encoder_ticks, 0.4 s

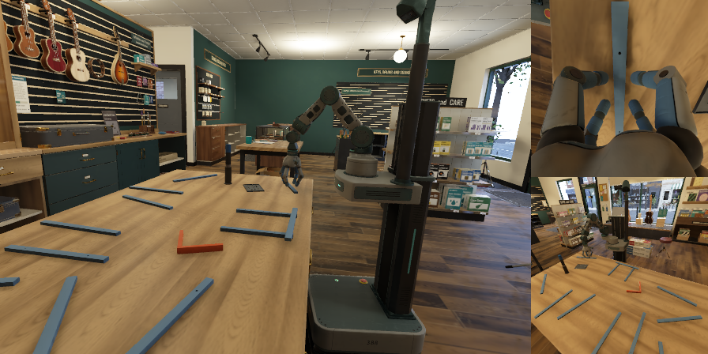R joints 104 -85 34 113 0 33 16, 363 -275 32, 0 0 -100, 83 -56 0, 56, tips 0 -37 158, 38 0 157, 0 38 157, -37 0 157. Torso joints 565. Base. Camera 474 1295 398, 2 -98 -21, -100 -3 4
3227,1077,2433,3336,2047,2425,2225,56,0,-37,158,38,0,157,0,38,157,-37,0,157,565,0,0,2048

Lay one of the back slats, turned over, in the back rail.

3223,1083,2458,3336,2048,2396,2223,56,0,-38,158,38,0,157,0,38,157,-38,0,157,564,0,0,2048
